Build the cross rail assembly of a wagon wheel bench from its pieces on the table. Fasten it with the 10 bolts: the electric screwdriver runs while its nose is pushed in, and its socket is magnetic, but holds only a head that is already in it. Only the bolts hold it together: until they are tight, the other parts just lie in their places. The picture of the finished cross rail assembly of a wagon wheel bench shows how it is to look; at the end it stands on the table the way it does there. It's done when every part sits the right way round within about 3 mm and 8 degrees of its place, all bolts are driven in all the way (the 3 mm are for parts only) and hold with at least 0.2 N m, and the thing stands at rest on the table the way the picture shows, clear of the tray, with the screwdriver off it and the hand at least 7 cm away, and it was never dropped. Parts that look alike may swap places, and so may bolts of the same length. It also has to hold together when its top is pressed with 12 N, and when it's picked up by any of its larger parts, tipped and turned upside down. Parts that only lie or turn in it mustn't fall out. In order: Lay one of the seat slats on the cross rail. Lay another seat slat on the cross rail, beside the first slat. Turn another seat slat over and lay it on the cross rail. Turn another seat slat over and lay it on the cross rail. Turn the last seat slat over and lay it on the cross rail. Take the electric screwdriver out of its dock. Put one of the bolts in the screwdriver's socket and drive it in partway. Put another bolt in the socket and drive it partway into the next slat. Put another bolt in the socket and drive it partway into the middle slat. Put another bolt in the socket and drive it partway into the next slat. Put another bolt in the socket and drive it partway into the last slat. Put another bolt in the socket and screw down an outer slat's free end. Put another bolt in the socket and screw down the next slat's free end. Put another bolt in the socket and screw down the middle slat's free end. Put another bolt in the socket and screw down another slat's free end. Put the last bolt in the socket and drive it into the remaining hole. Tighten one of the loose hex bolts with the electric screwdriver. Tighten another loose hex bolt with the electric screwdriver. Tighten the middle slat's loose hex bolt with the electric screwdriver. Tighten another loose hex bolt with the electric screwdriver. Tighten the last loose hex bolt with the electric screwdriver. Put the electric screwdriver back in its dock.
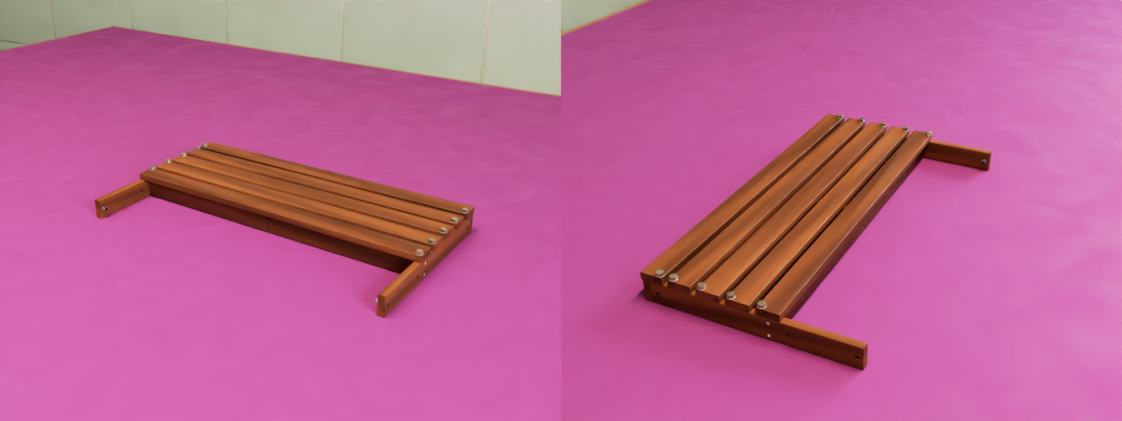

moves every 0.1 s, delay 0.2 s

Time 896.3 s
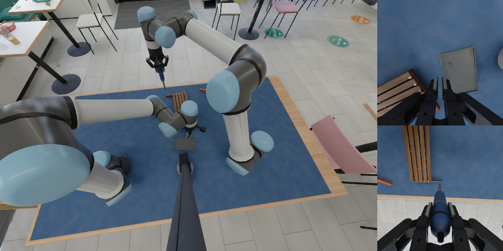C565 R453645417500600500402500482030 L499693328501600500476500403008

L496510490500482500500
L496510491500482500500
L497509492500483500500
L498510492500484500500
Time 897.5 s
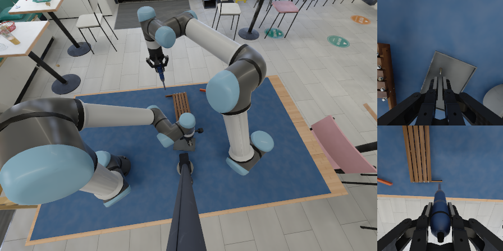C565 R453645417500600500402500482030 L497703319500600500530500405008

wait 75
L500501500500500501500
L502504500499502502500
L503506501499503503500
L503506501499504503500
L503506500499503503500
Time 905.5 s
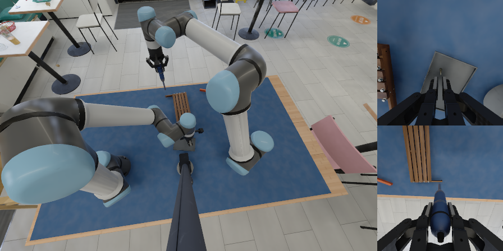C565 R453644417500600500402500482030 L497705320499600500528500404008

L502504500
L501503500
L500503500
L500503500
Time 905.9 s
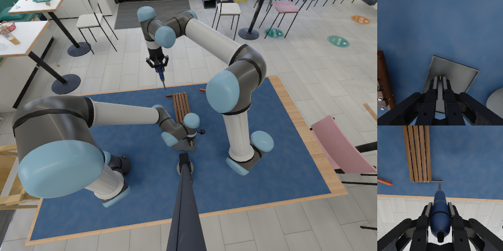C565 R453645417500600500402500482030 L498707320495600499525500403008

hold
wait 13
L500501500500500500495
hold
hold
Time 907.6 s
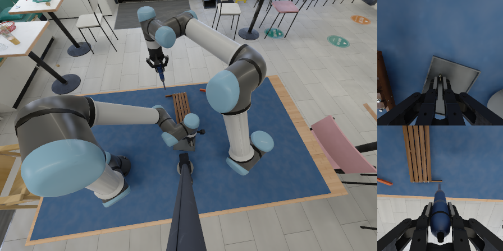C565 R453644417500600500402500482030 L498707320495600499525500403008

hold
hold
hold
hold
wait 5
